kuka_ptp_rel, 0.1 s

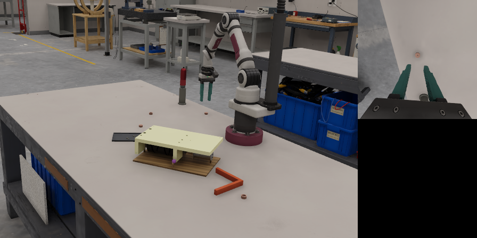R joints 103 35 105 -11 45 -11, -87 -396 82, 0 -2 -100, 97 -23 0, 34. Camera 1306 1280 699, -56 -77 -32, -81 58 4

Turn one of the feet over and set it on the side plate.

PTP_REL {A1 0.21, A2 1.15, A3 1.05, A4 0.84, A5 -2.36, A6 0.25}
